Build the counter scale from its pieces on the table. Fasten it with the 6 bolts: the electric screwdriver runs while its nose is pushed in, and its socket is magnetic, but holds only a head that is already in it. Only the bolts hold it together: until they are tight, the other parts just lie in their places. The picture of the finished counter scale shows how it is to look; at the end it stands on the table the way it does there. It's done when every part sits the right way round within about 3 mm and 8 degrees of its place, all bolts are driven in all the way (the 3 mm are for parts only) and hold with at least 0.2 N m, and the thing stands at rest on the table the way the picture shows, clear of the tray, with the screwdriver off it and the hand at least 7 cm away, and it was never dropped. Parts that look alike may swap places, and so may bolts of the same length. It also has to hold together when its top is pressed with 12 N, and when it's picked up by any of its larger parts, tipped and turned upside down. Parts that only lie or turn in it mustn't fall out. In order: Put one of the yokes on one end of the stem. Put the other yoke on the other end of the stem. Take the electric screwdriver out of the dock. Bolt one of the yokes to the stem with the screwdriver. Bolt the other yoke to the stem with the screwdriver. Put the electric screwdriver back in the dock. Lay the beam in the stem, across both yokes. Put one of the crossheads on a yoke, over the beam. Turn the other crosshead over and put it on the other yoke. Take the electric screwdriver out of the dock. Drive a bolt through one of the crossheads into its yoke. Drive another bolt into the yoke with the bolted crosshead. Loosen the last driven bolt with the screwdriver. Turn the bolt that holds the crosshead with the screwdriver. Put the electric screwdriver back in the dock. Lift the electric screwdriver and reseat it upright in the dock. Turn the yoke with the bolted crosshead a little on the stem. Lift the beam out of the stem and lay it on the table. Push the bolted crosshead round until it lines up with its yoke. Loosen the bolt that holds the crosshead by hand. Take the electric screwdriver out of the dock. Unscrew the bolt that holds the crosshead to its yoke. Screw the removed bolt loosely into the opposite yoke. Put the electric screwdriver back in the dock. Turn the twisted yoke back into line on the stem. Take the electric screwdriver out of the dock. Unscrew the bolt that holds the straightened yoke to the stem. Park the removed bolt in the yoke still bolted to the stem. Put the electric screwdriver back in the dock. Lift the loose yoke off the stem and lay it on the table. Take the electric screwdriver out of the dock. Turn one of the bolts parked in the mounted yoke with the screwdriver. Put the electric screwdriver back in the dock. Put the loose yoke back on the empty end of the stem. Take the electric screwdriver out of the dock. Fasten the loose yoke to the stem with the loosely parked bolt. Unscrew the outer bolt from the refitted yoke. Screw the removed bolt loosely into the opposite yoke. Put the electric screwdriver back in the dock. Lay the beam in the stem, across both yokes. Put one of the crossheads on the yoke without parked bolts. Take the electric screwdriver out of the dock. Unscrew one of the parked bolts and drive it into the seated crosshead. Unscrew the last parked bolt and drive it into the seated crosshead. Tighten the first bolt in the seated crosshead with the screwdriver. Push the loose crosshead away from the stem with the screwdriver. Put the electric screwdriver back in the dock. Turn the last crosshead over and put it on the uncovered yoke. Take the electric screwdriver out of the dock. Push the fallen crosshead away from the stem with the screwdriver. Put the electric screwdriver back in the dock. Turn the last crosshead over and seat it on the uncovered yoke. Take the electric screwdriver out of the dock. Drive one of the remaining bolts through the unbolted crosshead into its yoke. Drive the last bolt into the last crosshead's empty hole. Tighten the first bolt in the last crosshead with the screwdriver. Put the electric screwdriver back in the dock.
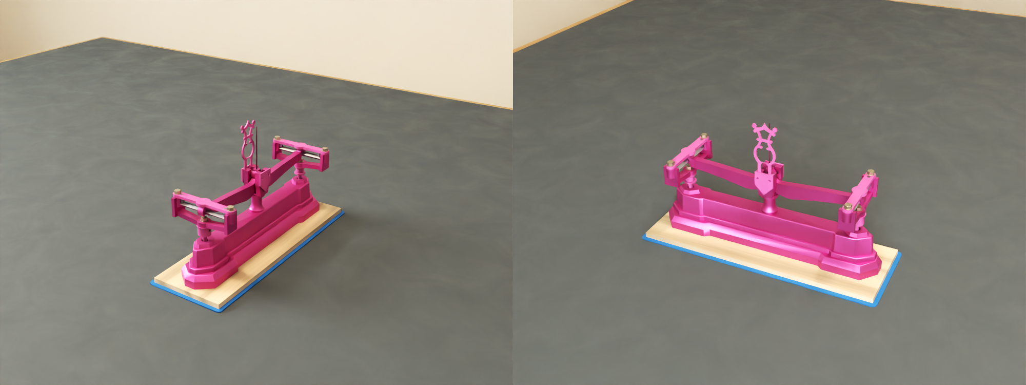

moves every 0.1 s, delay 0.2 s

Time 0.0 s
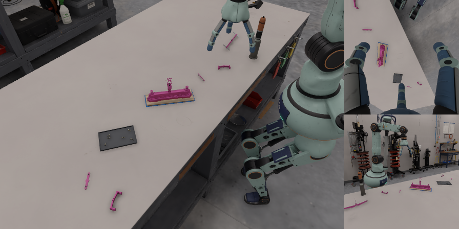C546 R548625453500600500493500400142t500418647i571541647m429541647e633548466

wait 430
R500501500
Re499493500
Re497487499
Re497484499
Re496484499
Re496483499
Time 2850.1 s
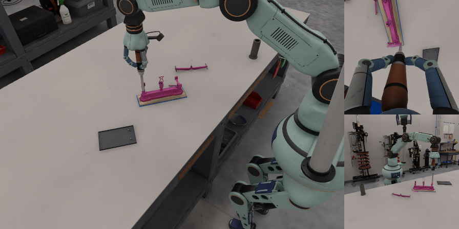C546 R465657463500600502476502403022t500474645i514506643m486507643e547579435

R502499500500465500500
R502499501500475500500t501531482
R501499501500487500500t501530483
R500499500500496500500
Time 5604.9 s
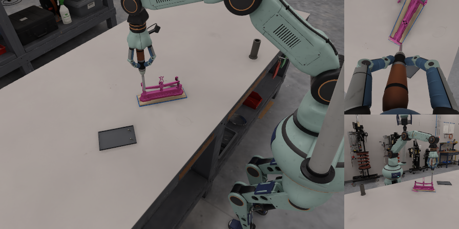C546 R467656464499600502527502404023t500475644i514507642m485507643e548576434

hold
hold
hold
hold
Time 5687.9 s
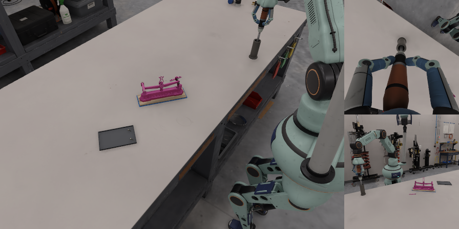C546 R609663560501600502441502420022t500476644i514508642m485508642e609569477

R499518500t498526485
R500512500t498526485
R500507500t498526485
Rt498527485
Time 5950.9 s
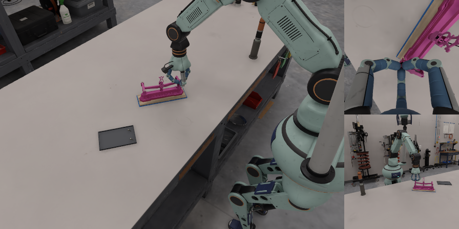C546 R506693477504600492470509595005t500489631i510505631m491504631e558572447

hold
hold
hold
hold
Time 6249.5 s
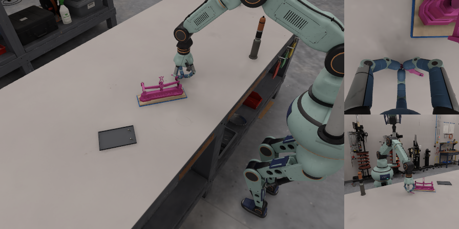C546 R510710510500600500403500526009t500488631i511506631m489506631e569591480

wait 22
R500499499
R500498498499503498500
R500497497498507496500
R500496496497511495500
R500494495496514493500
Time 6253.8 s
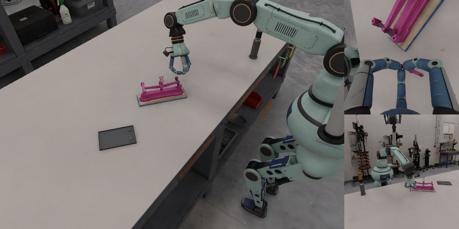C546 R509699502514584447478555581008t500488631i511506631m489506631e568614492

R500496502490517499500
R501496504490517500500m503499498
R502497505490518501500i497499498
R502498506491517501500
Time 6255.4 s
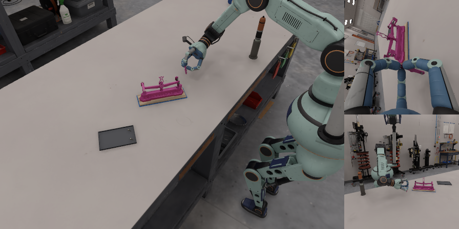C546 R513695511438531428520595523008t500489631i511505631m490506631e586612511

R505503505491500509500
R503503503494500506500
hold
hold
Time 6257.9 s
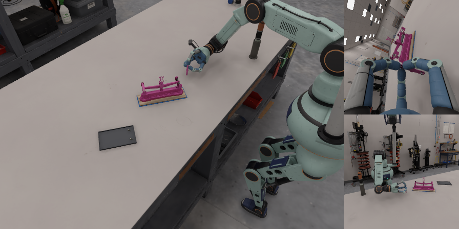C546 R515696514433509426506600506007t500489631i511505631m489506631e588623514

hold
Ri498500499m503499498
hold
hold
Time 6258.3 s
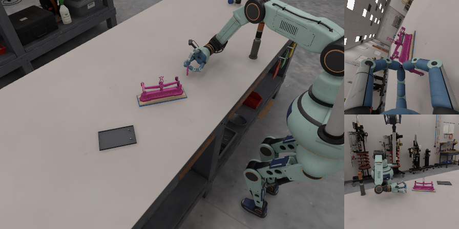C546 R515696514433509426506600506007t500489631i510505631m489505632e588623514

hold
hold
hold
Rt500501500i497499499m504499498
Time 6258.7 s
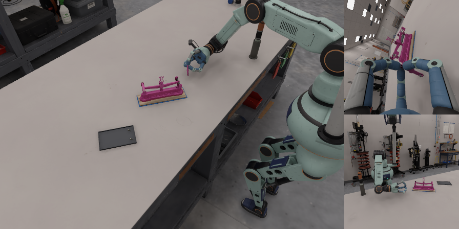C546 R515696514433509426506600506007t500489631i510505631m489505631e588623514

hold
hold
hold
hold
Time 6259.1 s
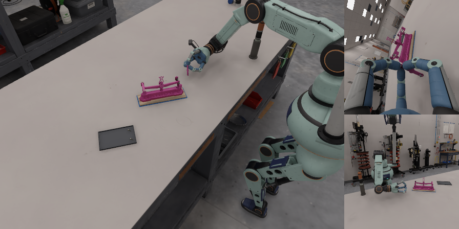C546 R515696514433509426506600506007t500489631i510505631m490505631e588623514

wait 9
Ri496499498
hold
hold
hold
hold
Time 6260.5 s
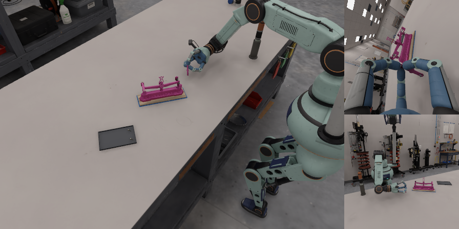C546 R515696514433509426506600506007t500489631i510505631m490505632e588623514

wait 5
R500501500499500499500
R500502500
R500503500498500498500
R500504500497500497500
R501503500i496499497
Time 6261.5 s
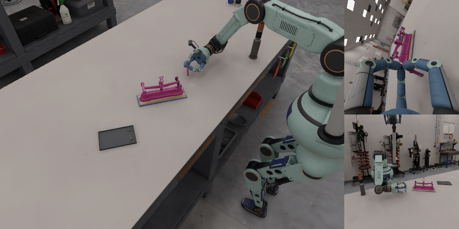C546 R515697514433509426508600505007t500489631i510505631m490505632e588624514

R501502500499500499500
hold
R500501500m503499499
hold
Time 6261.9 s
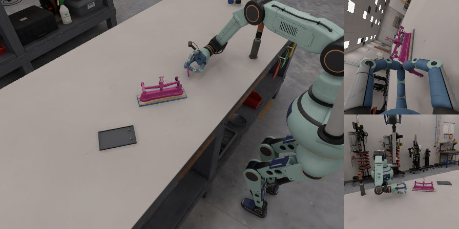C546 R515698514433509426510599502007t500489631i510505631m489505632e588625515

hold
Ri497499498m504500498
hold
hold
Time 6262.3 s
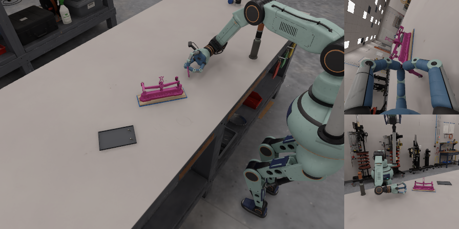C546 R515698514433509426510599502007t500489631i510505631m489504632e588626515

Rt500501499
R500501500
hold
hold
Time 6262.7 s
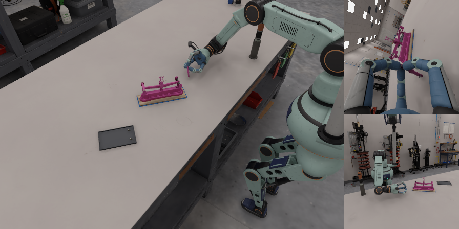C546 R515698514433509426510599502007t500489631i510506631m489505632e588626515

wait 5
Rm504499497
hold
Rt500501500
hold
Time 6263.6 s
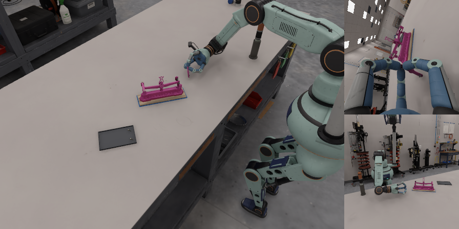C546 R515698514433509426510599502007t500489631i510505631m489505632e588626515

R500501500
hold
Rt500501499
hold
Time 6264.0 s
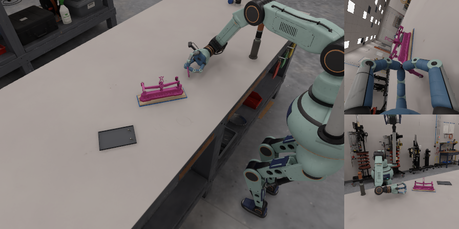C546 R515698514433509426510599502007t500489631i510505631m489505632e588626515

hold
hold
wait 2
Ri497498499
hold
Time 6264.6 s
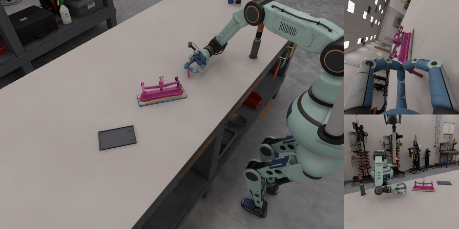C546 R515698514433509426510599502007t500489631i510505631m489505632e588626515

hold
hold
R500501500
Ri496500497
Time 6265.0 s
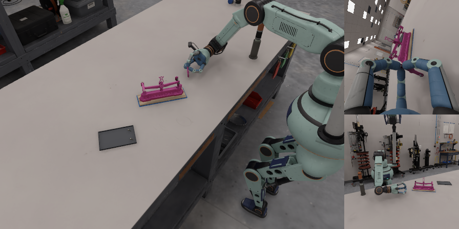C546 R515698514433509426510599502006t500489631i510505632m490505631e588626515

hold
hold
Rm503500499
R500501501
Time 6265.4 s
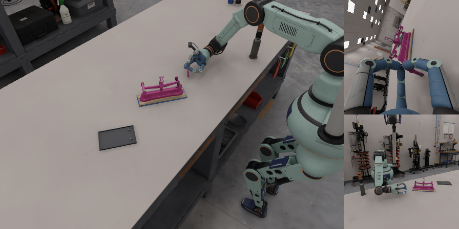C546 R515699514433509426510599502006t500489631i510505632m490505631e588626515

hold
hold
hold
hold
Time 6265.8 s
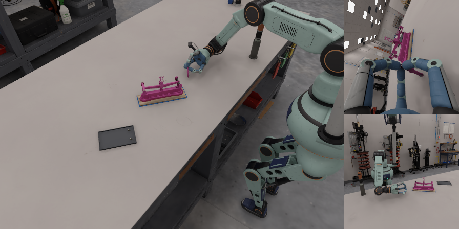C546 R515699514433509426510599502006t500489631i510505631m490504631e588626515

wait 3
R501501501
R502501502
R503501503i495500497
R503501504
R504502505
R504502505
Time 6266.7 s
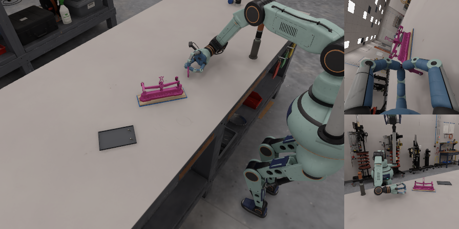C546 R516699515433508426510599502007t500489631i510505631m490504632e589627515

R504502504t500503499i499499500m503499499
R504502504501500499500m502499499
R504502504
R504503504501500499500t500504498m501499499
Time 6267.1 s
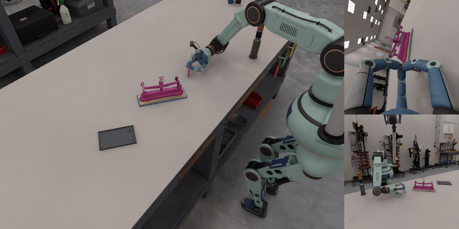C546 R518699517433509426510599502005t500488632i508505630m492504631e590627516

R504503505501500499500
R504503504501500499500i499498499
R503503503501500499500
R501503502501500499500i498499499
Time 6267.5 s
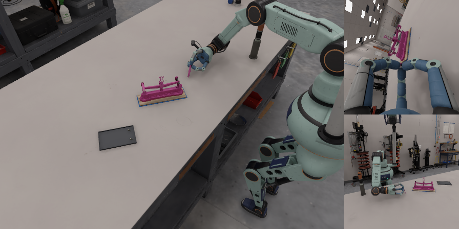C546 R520700519433511426512599504005t500488632i508505631m492505631e591627517

Rt500503498m502499499
hold
R500500500m501500499
hold
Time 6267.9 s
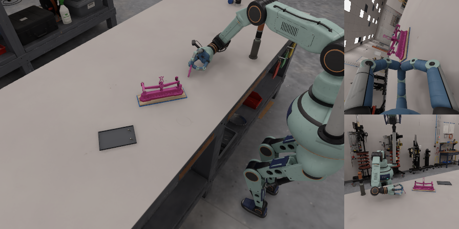C546 R520700520433512426513599505002t500488631i507503630m493504630e592627517

Rt500503499m502499499
hold
hold
Ri498500499
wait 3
R499502499
R498503498
hold
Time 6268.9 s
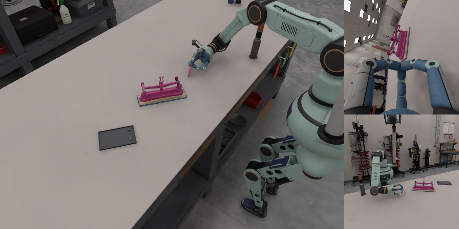C546 R520700520434512426513599505001t500490631i507503630m493504630e592627517

R499503498
R499503498
R500500500
hold
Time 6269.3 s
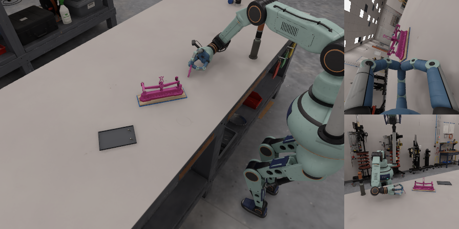C546 R520700520433512426513599505002t500489632i507503630m493504630e592627517

Rt500503499
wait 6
R499502499
R499503498
R499504498
hold
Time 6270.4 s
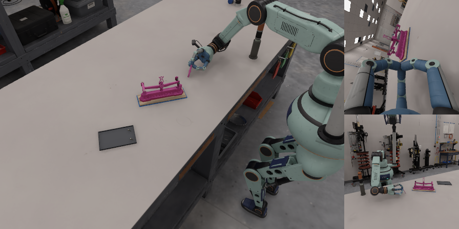C546 R520700520434512426513599505001t500490631i507503630m493504630e592627517

R499503498
hold
hold
hold
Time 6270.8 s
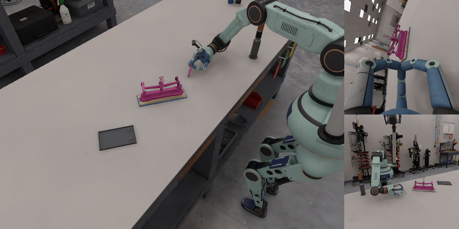C546 R520700520433512426513599505002t500489632i507503630m493504630e592627517

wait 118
R499502499t500503499i499500500m501500500
Ri498500499m502499499
hold
Ri499501500m501500500
Rt500501500i501502501m498501501
Rt500500501i503503502m497502502
hold
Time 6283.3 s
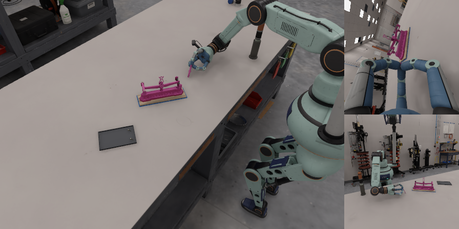C546 R520700520434512426513599505002t500488632i507503631m493504631e592627517

Rt500501499
Rt500502499
Rt500503498
hold
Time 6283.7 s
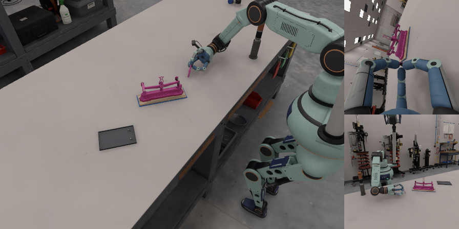C546 R520700520434512426513599505008t500487634i510506632m490505633e592627517

Rt500504498
hold
hold
Rt500504498
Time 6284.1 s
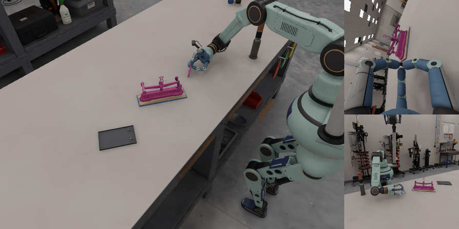C546 R520700520434512426513599505008t500487633i510506632m490505633e592627517

R499501499
R499500499
hold
Rt500503499
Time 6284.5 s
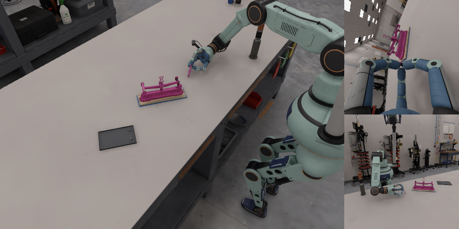C546 R520700520434512426513599505007t500488632i510506632m490505633e592627517

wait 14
Rt500502499
Rt500502500
hold
hold
Rt500502499
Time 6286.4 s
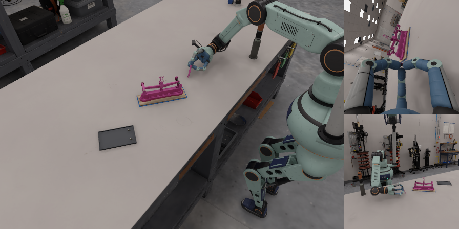C546 R520700520434512426513599505007t500488633i510506632m490505633e592627517

hold
R500500499
Rt500502498
R499500500
hold
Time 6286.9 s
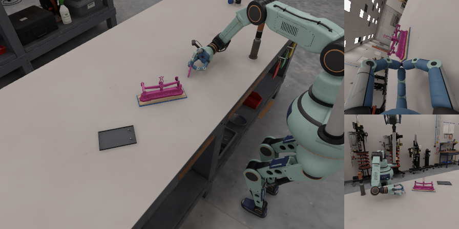C546 R520700520434512426513599505007t500489633i510506632m490505633e592627517

hold
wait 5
Rt500500501
hold
R500500500
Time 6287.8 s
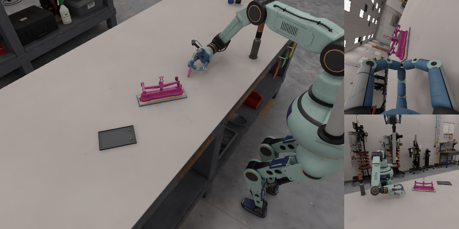C546 R520700520434512426513599505006t500489632i510506632m490505633e592627517

hold
R500499500
hold
Rt500500499
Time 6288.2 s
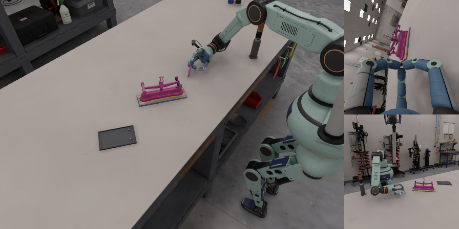C546 R520700520434512426513599505007t500489633i510506632m490505633e592626517

Rt500499500
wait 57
R501501500
R502502501501500500500
R502503501503500501500
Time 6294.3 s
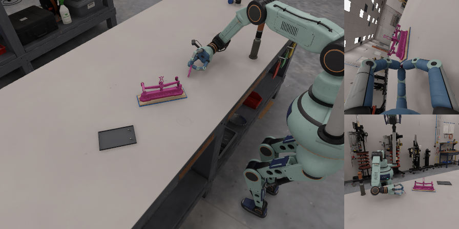C546 R520699520434512426513599505007t500488633i510506632m490505633e592626517

R502503502503500501500
R502503502503500500500
R503503502504500499500
R503503502504500497500
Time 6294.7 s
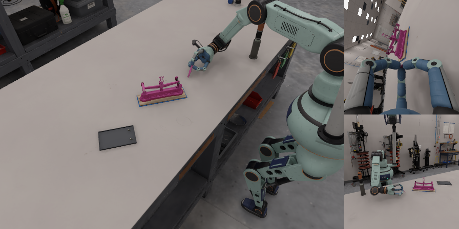C546 R521701521433514427512599508007t500488633i510506632m490505633e592626518

R502503503504500496500
R502504503504500496500
R502504503504500496500
R502503502505500496500
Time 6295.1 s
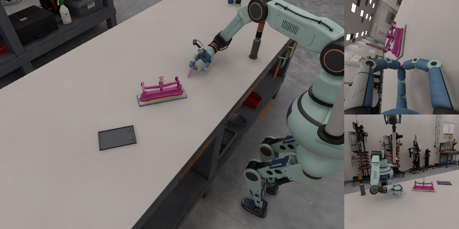C546 R522702521434520428515598514007t500488633i510506632m490505633e592624518

R502504502506500495500
R502504502506500494500
R502503502506500495500
R502504502506500495500
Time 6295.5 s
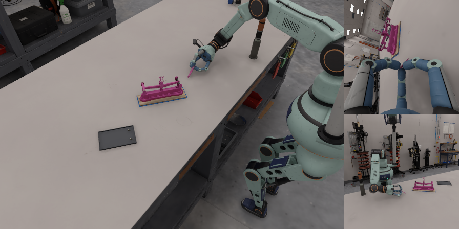C546 R523705523436531430523595522007t500488633i510506632m490505633e592619517

R501504501506499494500
R500504501506500494500
R501504501506500494500
R502503502506500494500
